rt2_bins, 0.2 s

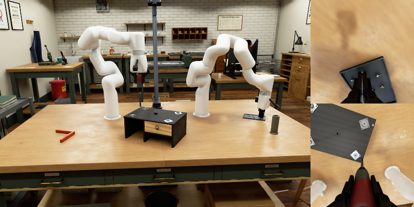R 280 -118 319, 2 0 -100, -21 -98 0, 36. L 159 737 29, -5 -4 -100, 64 -77 0, 2. Camera 1756 -84 585, -96 4 -27, 5 100 -1

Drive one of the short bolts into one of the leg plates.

0 128 128 128 128 128 128 255 128 128 128 128 128 128 255
